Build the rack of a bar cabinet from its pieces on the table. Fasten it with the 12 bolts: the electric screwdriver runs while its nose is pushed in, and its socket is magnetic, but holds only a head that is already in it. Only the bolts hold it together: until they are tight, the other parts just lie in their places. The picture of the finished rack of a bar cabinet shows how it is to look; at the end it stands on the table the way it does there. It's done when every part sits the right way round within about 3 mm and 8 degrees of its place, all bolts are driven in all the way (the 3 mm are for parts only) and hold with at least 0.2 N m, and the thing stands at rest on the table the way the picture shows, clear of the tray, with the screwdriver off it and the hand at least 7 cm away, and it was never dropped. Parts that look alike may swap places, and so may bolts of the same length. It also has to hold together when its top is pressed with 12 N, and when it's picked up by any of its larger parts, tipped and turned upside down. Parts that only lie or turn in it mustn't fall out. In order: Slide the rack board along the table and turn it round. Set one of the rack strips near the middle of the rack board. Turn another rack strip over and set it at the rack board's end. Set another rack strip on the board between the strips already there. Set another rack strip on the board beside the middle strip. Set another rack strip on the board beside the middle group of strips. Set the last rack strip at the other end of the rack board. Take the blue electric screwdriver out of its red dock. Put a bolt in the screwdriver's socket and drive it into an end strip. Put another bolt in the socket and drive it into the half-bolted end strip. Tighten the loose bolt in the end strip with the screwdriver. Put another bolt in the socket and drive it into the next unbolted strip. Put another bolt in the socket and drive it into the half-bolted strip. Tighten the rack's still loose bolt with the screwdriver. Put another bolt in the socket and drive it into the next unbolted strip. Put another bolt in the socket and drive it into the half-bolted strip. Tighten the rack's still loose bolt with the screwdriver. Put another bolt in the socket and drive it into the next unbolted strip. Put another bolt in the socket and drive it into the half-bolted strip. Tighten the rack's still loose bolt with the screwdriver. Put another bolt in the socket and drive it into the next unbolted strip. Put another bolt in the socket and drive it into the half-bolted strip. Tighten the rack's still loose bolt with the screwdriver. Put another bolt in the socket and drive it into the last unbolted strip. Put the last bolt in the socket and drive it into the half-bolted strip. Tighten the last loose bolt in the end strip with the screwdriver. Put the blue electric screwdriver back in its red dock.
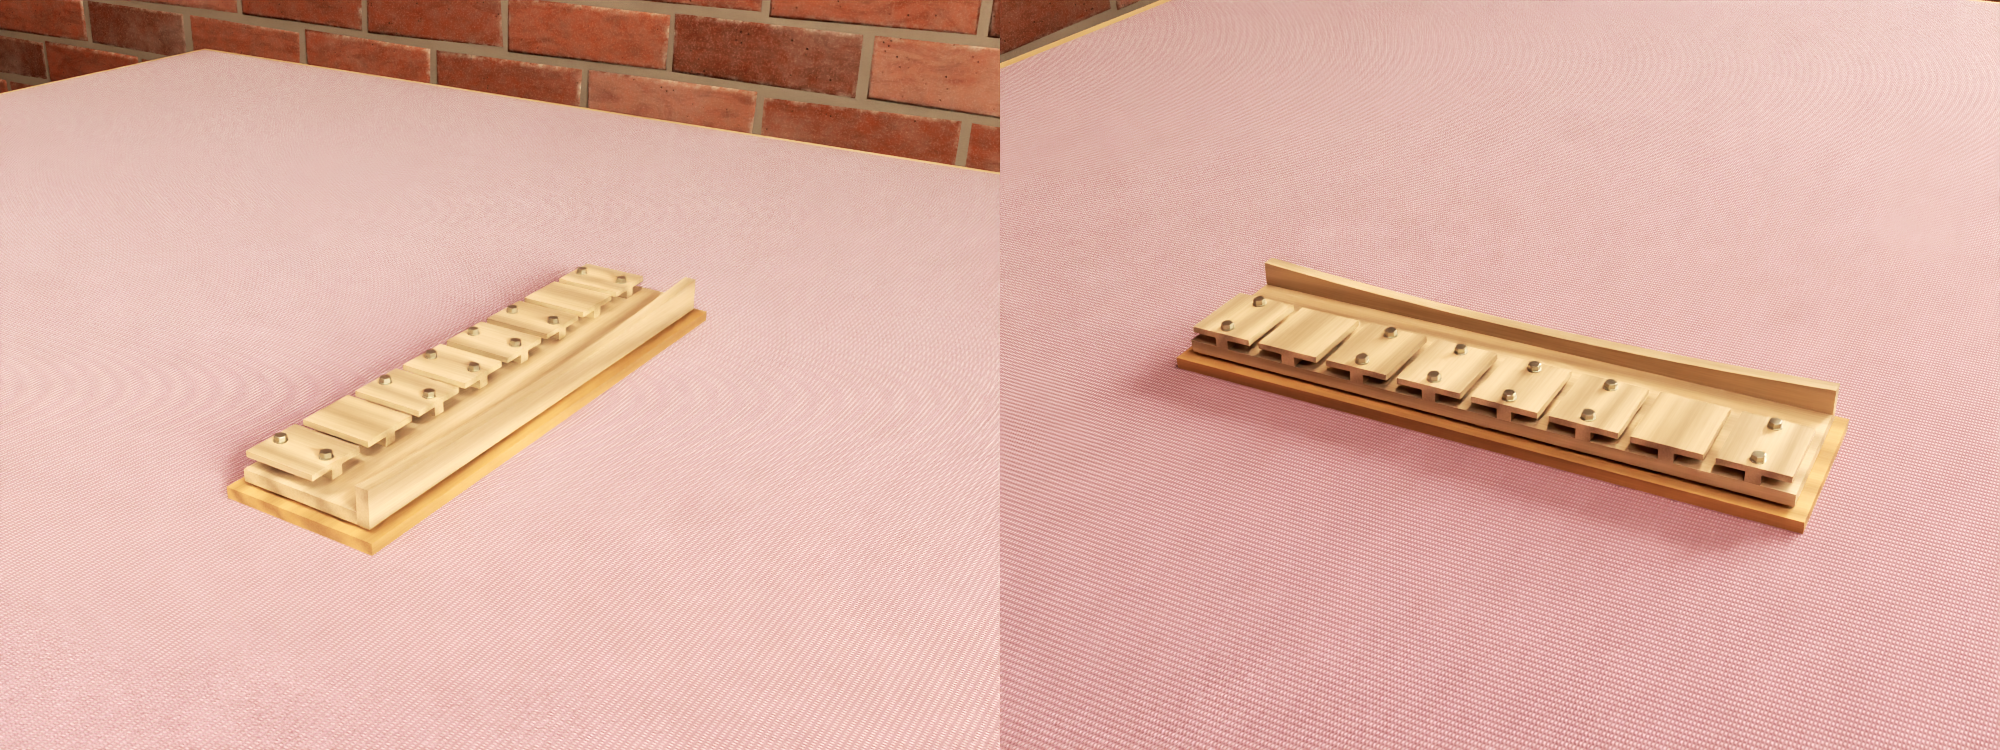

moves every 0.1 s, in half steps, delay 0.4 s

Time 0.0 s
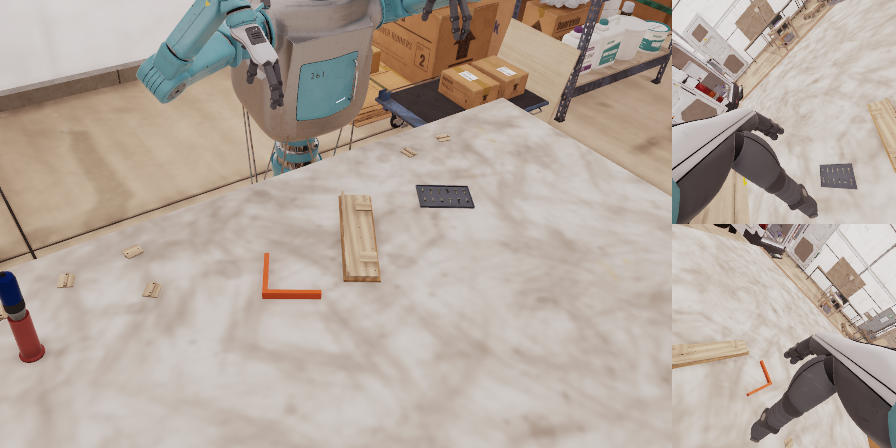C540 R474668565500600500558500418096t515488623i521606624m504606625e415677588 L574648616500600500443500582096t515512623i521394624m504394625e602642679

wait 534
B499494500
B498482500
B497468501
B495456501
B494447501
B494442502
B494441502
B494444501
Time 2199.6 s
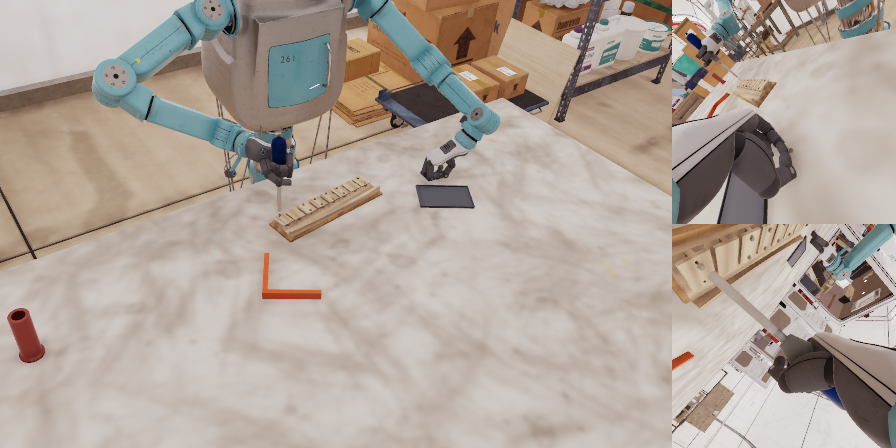C540 R486719553527501404596497527000t536563603i520535571m505534571e385684592 L590765623500600500593500536000t518460606i519447607m507456566e586709691

hold
Ri502511484 Lm500500501
hold
hold
hold
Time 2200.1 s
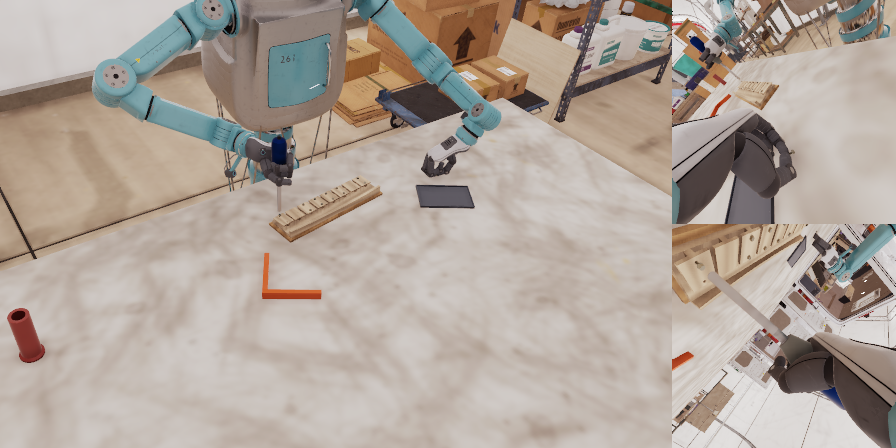C540 R486719553527501404596497527000t536563603i519535571m505534571e385684592 L590762623500600500593500536000t518460606i519447608m507456569e587709692

hold
hold
hold
hold
hold
Ri502511484m500510487
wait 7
Ri503511484
hold
hold
hold
hold
hold
R503494504m499510487 L500498500499496502500
R508486507 L497492501498492508500
R516472513i502511484e508494490 L496484500498486515500
R525454521 L492476498500476525500
R535440531 L489468496500468537500
R543426538 L487458495501462544500
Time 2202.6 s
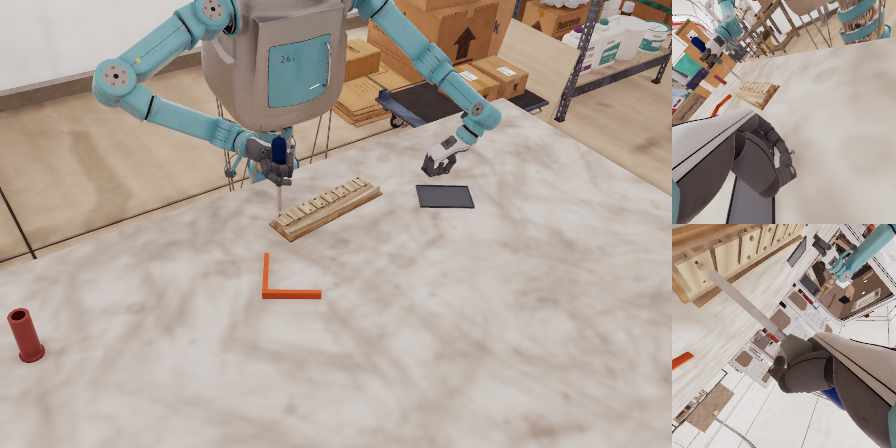C540 R486719553527502404596497527000t536563603i520535571m505534571e385684592 L590761623499600500593501537000t518460606i519447608m507456569e587709692

R549424543 L487456495502460549500e495508522
R555428544m500510487 L486458497504460550500
R561442547 L486460497507460554500
R563458547501498498500 L483462497508462555500
R544476531i501511485 L488468498507470545500
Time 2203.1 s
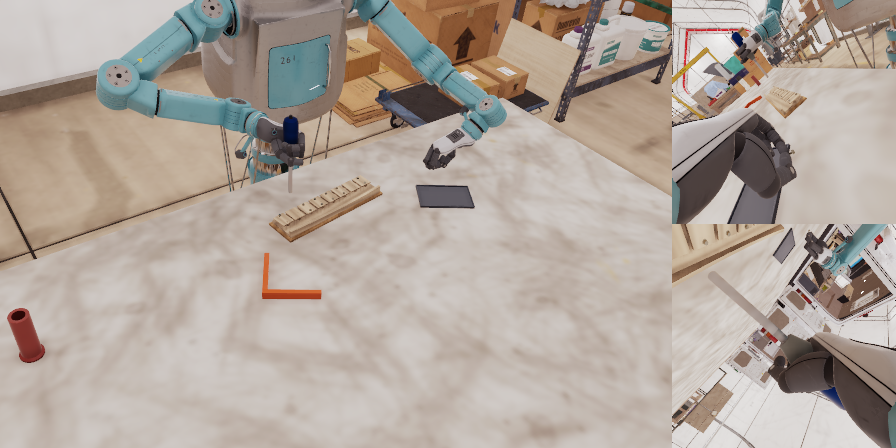C540 R493706560527502404596497526000t536563603i520535571m505534571e389684589 L586754622474596496579523557000t518460606i519447608m507456569e587711696

Rm501510487 L493484501504484523500
hold
hold
hold
L500500500
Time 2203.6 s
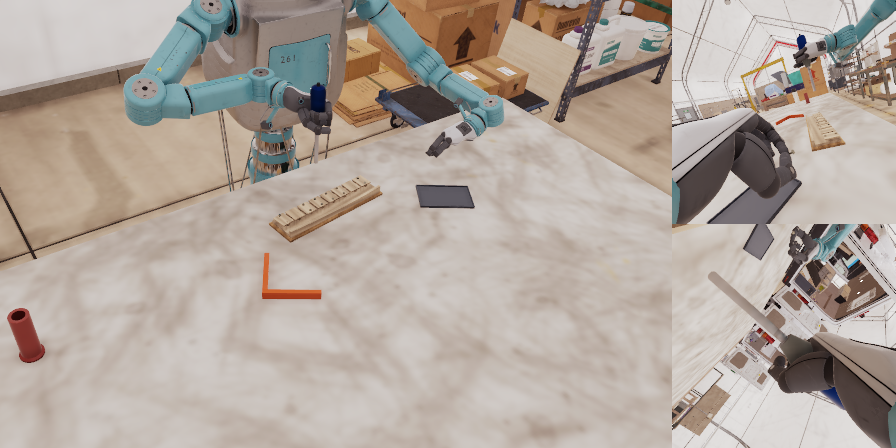C540 R508693571527501404596497527000t536563603i520535571m505534571e405688582 L581743620436576486538547580000t518460606i519447608m507456569e584716703

hold
R517494514i502511484e525500491 L494496499502494513500
R556482547502498501500 L484486496507478541500
R591472575502496501500e642530478 L477478496512464564500
R605470588502494501500 L474476497514460574500
R605470590502494501500e670518507 L470476497514458578500
